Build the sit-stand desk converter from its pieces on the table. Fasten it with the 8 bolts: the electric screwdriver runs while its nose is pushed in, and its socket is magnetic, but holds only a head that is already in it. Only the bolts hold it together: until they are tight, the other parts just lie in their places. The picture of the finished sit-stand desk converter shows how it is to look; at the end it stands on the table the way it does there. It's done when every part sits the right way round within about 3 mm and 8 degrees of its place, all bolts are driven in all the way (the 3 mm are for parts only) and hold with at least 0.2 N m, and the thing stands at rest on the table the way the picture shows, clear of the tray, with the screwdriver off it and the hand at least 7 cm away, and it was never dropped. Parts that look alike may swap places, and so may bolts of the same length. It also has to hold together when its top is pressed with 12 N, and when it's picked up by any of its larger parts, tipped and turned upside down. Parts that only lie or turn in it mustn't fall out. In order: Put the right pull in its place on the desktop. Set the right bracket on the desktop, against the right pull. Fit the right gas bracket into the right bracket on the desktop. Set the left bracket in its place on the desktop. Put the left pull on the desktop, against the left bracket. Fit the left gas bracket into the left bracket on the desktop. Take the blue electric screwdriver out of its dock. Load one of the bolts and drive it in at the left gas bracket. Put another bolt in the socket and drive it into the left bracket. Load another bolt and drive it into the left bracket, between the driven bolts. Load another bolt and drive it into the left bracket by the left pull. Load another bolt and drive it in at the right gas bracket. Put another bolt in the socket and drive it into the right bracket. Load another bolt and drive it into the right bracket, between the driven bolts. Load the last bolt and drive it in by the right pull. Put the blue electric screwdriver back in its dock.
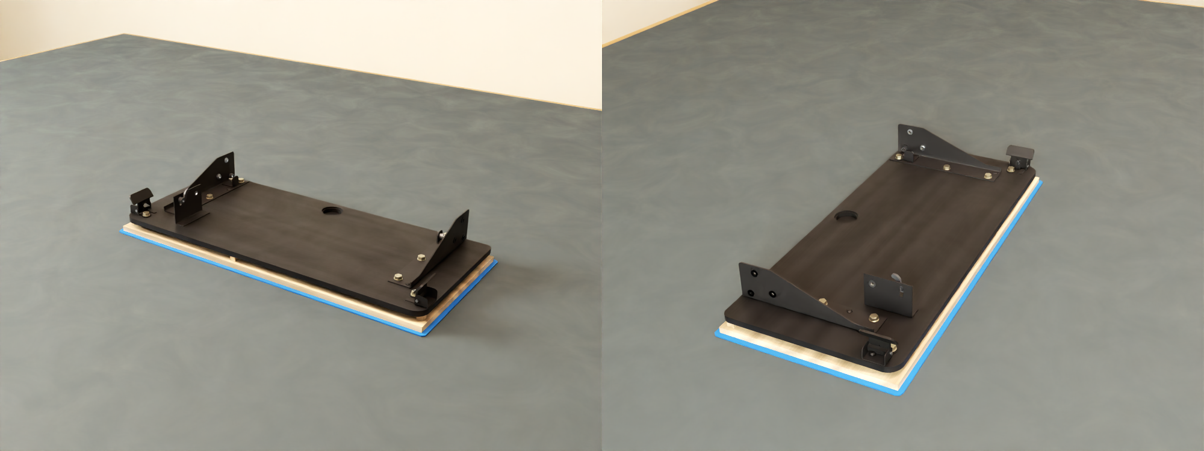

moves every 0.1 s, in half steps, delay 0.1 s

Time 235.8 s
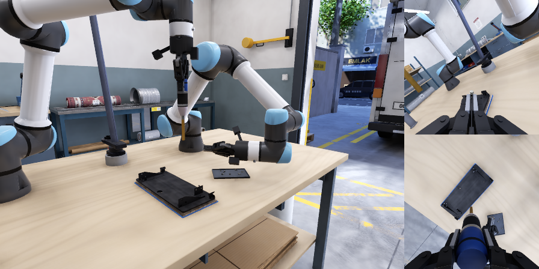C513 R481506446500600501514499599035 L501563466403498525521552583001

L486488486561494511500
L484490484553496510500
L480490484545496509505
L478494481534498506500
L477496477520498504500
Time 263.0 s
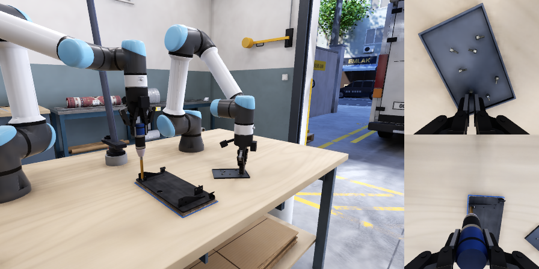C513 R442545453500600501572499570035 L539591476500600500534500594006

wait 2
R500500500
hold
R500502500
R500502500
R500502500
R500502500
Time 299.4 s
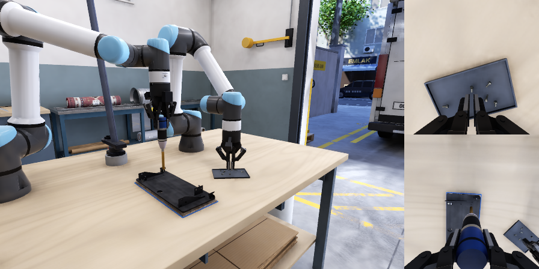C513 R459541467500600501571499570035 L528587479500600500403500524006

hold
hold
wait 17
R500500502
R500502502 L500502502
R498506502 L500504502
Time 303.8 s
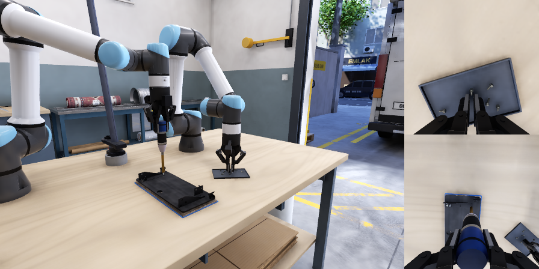C513 R459545467500600501571499570035 L528591480500600500403500524006

hold
hold
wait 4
R500500500
R500502500
R500502500
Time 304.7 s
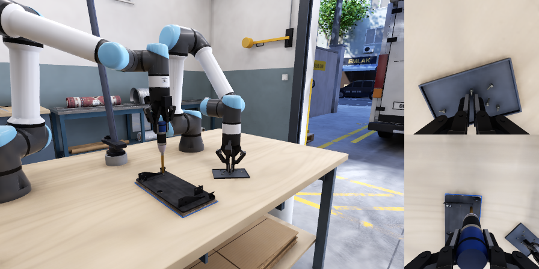C513 R458545467500600501571499570035 L528591480500600500403500524006

R500502500
R500502500
R500502500
hold
R500502500
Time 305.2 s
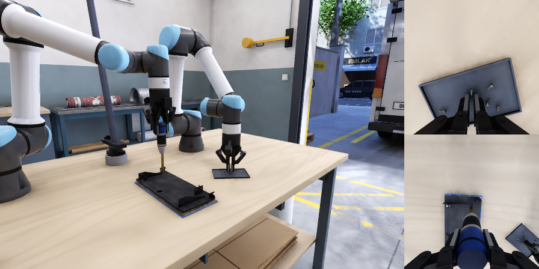C513 R458546467500600501571499570035 L528591480500600500403500524006

hold
R500502500
hold
R500502500
hold
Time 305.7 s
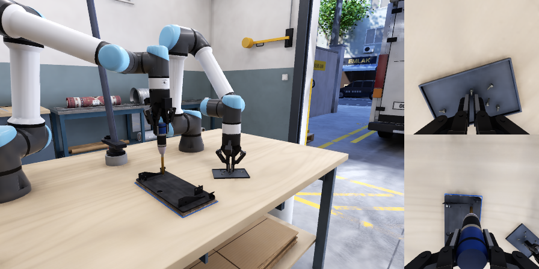C513 R458547467500600501571499570035 L528591480500600500403500524006

hold
hold
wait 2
R500504500
hold
R500504500
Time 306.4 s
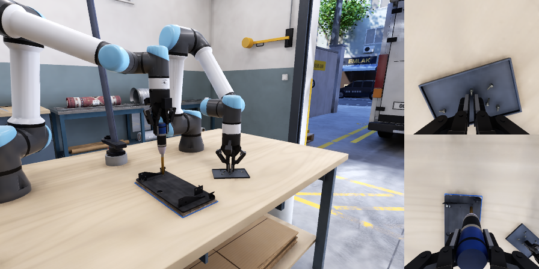C513 R458547467500600501571499570035 L528591480500600500403500524006

R500506500
hold
hold
R500506500
hold
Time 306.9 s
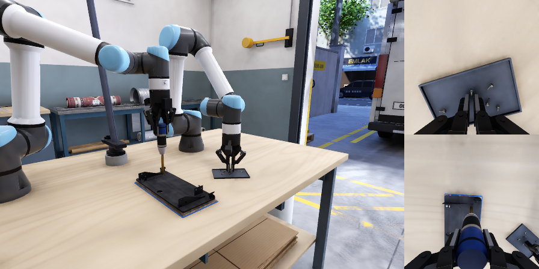C513 R459547467500600501571499570035 L528591480500600500403500524006

hold
hold
hold
hold
hold
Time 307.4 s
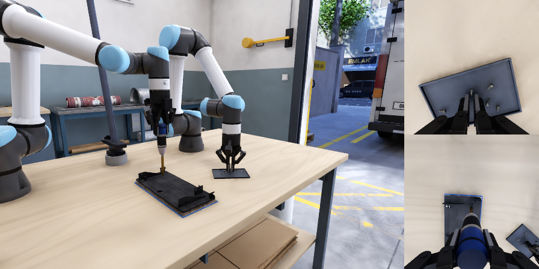C513 R459547467500600501571499570035 L528591480500600500403500524006

hold
hold
hold
R500506500 L500502500
hold
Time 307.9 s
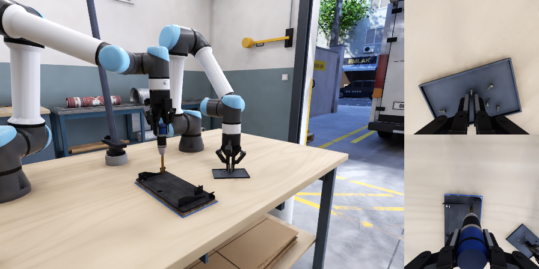C513 R459548467500600501571499570035 L528591480500600500403500524006

L500502500
L500502500
R500506500 L500504500
hold
R500506500 L500502500
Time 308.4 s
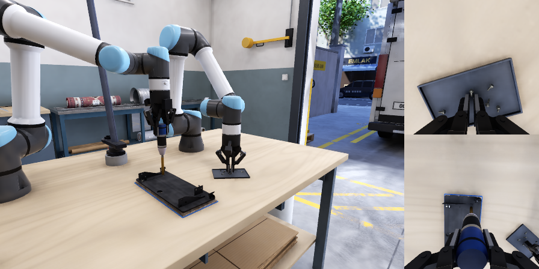C513 R459548467500600501571499570035 L528592480500600500403500524006

L500502500
R500506500
L500502500
R500506500 L500504500
hold
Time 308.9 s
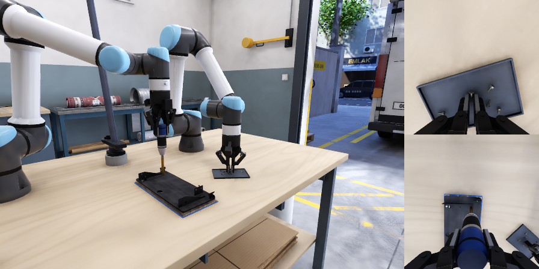C513 R459548467500600501571499570035 L528592480500600500403500524006

hold
R500506500
hold
hold
R500506500
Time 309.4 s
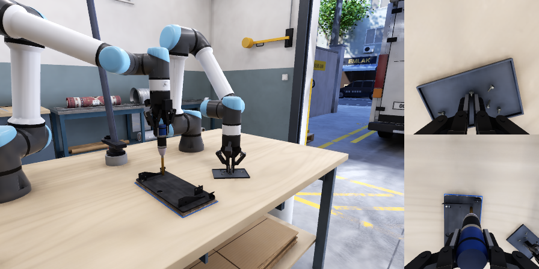C513 R459548467499600501571499570035 L528592480500600500403500524006

L500504500500500500495
hold
L500502500
R500506500
hold
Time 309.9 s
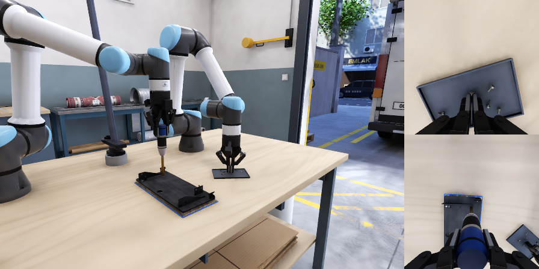C513 R459548467499600501571499570035 L528592480500600500403500524002

hold
hold
hold
R500508500
hold
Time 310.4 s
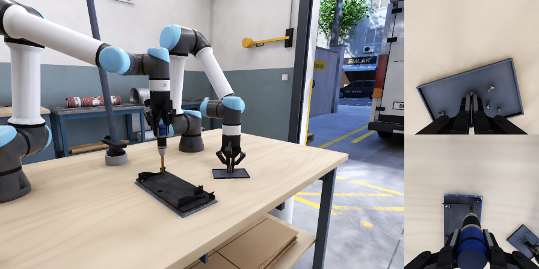C513 R459548467499600501571499570035 L528592480500600500403500524002

R498506500
hold
hold
R500506500
hold
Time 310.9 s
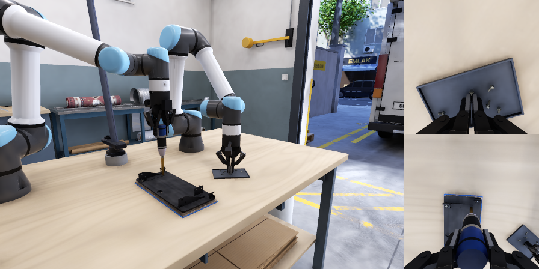C513 R458549467500600501571499570035 L528592480500600500403500524002

hold
hold
hold
hold
hold
